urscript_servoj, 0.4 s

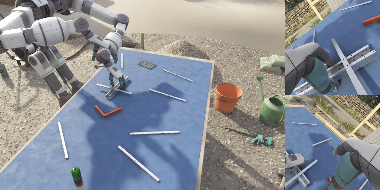R joints 109 76 -85 126 68 -63 40, 624 -302 324, 0 0 -100, 97 26 0, 119, tips 21 -14 152, 30 130 154, 6 130 154. L joints 91 16 -103 102 28 -77 95, 631 -152 21, 0 0 -100, -100 10 0, 42, tips 22 -26 153, 30 -89 155, 6 -89 154. Torso joints 487. Base. Camera 1234 -1428 968, -24 77 -59, 95 31 2
servoj([1.9044, 1.3282, -1.4833, 2.2010, 1.1852, -1.0925, 0.7050]) # right
rq_move(0) # right
set_thumb([0.021, -0.014, 0.152]) # right
set_index([0.030, 0.130, 0.154]) # right
set_middle([0.006, 0.130, 0.154]) # right
servoj([1.5950, 0.2710, -1.8046, 1.7753, 0.4849, -1.3443, 1.6567]) # left
rq_move(165) # left
set_thumb([0.022, -0.026, 0.153]) # left
set_index([0.030, -0.089, 0.155]) # left
set_middle([0.006, -0.089, 0.154]) # left
set_torso([0.487])
set_base([0.000, 0.000, 0.0000])

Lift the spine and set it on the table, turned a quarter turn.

set_thumb([0.021, -0.013, 0.152]) # right
set_middle([0.006, 0.130, 0.155]) # right
rq_move(188) # left
set_thumb([0.022, -0.034, 0.153]) # left
set_index([0.030, -0.084, 0.155]) # left
set_middle([0.005, -0.086, 0.154]) # left
set_base([0.000, 0.000, -0.0003])
